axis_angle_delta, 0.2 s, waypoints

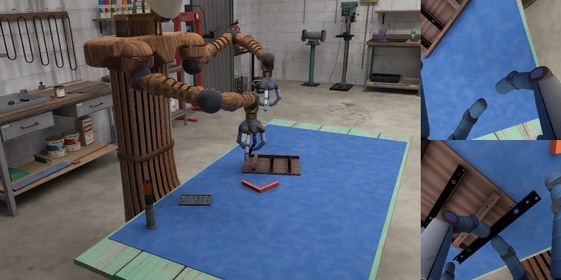R 527 101 111, -1 0 -100, -97 -24 1, 10, tips 0 -15 163, 122 0 174, 0 14 162, -122 0 174. L 469 451 268, 0 0 -100, -94 -34 0, 28, tips 0 24 163, 146 0 157, 0 -24 163, -146 0 157. Base. Camera 1346 -1688 866, -48 81 -33, 86 50 -3

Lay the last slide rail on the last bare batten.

right position: -0.7 3.8 -1.2; rotation: 0.63 -0.26 0.73 0.6; gripper: 0.0; thumb: 0.0 0.2 -0.2; index: 0.0 0.0 0.0; middle: 0.0 -0.4 -0.3; ring: 0.0 0.0 0.1
left position: 0.0 -0.1 0.1; rotation: -0.90 0.43 0.02 0.3; gripper: 2.9; thumb: 0.0 0.0 0.0; index: -0.1 0.0 0.0; middle: 0.0 0.0 0.0; ring: 0.0 0.0 0.1
base: 0.0 0.0 0.0
